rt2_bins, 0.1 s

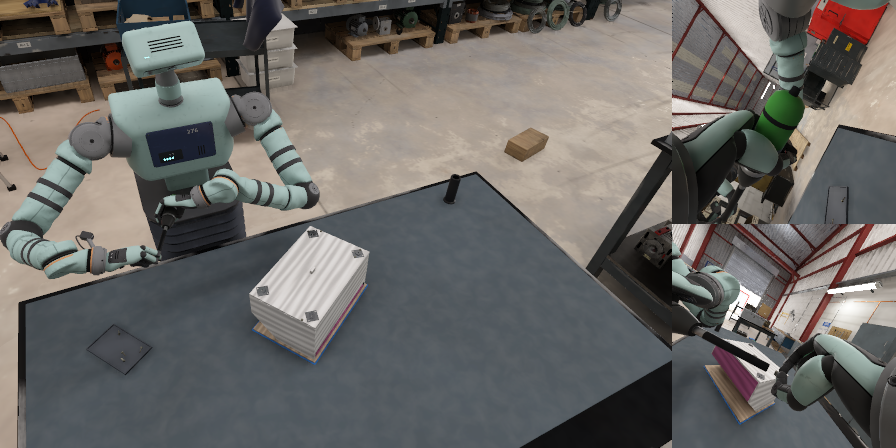R 478 -151 296, -10 62 -78, 39 74 55, 0, tips 15 35 90, 16 44 91, 6 38 53. L 315 -113 268, 11 -57 -81, 28 80 -52, 0, tips 12 -34 103, 17 -39 104, 4 -37 101. Base. Camera 1314 -112 1151, -64 34 -69, 42 90 5

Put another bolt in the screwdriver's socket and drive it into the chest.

0 127 128 128 128 128 128 255 128 128 128 128 128 128 128 128 128 128 128 128 128 128 128 255 128 128 128 128 128 128 128 128 128 128 128 128
